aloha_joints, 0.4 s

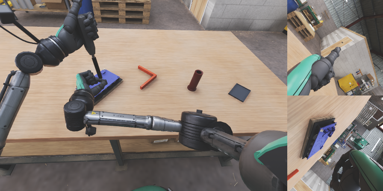R joints 50 8 -71 95 -33 -89 -17, 559 -10 149, 64 -76 -14, 73 65 -22, 0, tips 18 40 106, 19 54 107, 6 45 63, -10 43 56, -22 42 51. L joints 41 19 -29 101 79 -27 58, 574 -48 358, -3 -98 19, -100 3 -1, 0, tips 67 -95 80, 21 -39 74, 5 -34 69, -11 -32 67, -29 -43 74. Torso joints 230. Base. Head -18 42. Camera 140 -26 516, 61 -23 -76, -31 -95 4
[0.716, 0.336, -0.501, 1.770, 1.384, -0.471, 1.018, 0.00, 0.067, -0.095, 0.080, 0.021, -0.039, 0.074, 0.005, -0.034, 0.069, -0.011, -0.032, 0.067, -0.029, -0.043, 0.074, 0.865, 0.146, -1.232, 1.666, -0.585, -1.560, -0.297, 0.00, 0.018, 0.040, 0.106, 0.019, 0.054, 0.107, 0.006, 0.045, 0.063, -0.010, 0.043, 0.056, -0.022, 0.042, 0.051, 0.230, 0.000, 0.000, 0.000, -0.316, 0.732]

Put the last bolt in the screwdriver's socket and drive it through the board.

[0.720, 0.338, -0.502, 1.771, 1.372, -0.476, 1.032, 0.00, 0.065, -0.095, 0.080, 0.022, -0.039, 0.070, 0.005, -0.035, 0.065, -0.011, -0.034, 0.063, -0.029, -0.043, 0.072, 0.850, 0.117, -1.134, 1.694, -0.464, -1.582, -0.316, 0.00, 0.020, 0.053, 0.098, 0.022, 0.042, 0.098, 0.006, 0.045, 0.063, -0.011, 0.044, 0.055, -0.021, 0.042, 0.052, 0.230, 0.000, 0.000, 0.000, -0.316, 0.732]
